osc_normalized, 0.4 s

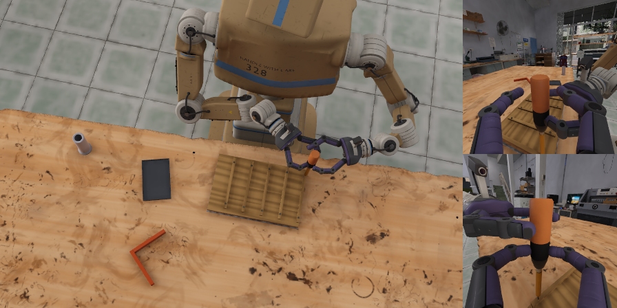R 363 163 161, 63 78 -6, 78 -63 -1, 23, tips 0 -20 130, 0 19 130. L 360 160 206, 36 -93 0, -93 -36 0, 54, tips 0 36 146, 0 -35 147. Base. Camera 995 -35 1742, -37 -4 -93, -16 99 2

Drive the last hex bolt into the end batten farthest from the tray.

[0.000, 0.002, 0.011, 0.000, 0.000, 0.000, 0.87, 0.000, 0.000, 0.000, 0.000, 0.000, 0.000, 0.000, 0.000, 0.000, 0.000, 0.000, 0.000, 0.14, 0.000, 0.000, 0.000, 0.000, 0.000, 0.000, 0.000, 0.000, 0.000]
